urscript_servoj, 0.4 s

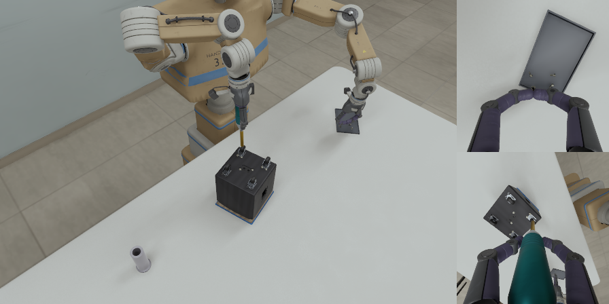R joints 141 29 -115 113 -70 40 25, 349 -208 330, 1 6 -100, -84 54 2, 25, tips 0 -22 146, 0 20 146. L joints 89 22 -117 61 -71 13 14, 449 309 41, -11 5 -99, 44 90 0, 0, tips 0 8 130, 0 -6 130. Torso joints 493. Base. Camera 875 -719 1038, -49 43 -76, 67 74 -2
servoj([2.4666, 0.4991, -2.0112, 1.9663, -1.2197, 0.6914, 0.4406]) # right
rq_move(203) # right
set_thumb([0.000, -0.022, 0.146]) # right
set_index([0.000, 0.020, 0.146]) # right
servoj([1.5607, 0.3852, -2.0485, 1.0622, -1.2353, 0.2345, 0.2492]) # left
rq_move(255) # left
set_thumb([0.000, 0.008, 0.130]) # left
set_index([0.000, -0.006, 0.130]) # left
set_torso([0.493])
set_base([0.000, 0.000, 0.0000])

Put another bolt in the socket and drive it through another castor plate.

servoj([2.3411, 0.5211, -1.8651, 1.8972, -1.0855, 0.6708, 0.7934]) # right
rq_move(234) # right
set_thumb([0.000, 0.005, 0.134]) # right
set_index([0.000, -0.017, 0.126]) # right
servoj([1.6071, 0.4603, -1.9705, 1.2873, -1.2517, 0.2644, 1.1579]) # left
set_thumb([0.000, 0.002, 0.126]) # left
set_index([0.000, 0.004, 0.124]) # left
set_torso([0.487])
set_base([0.000, 0.000, -0.0001])
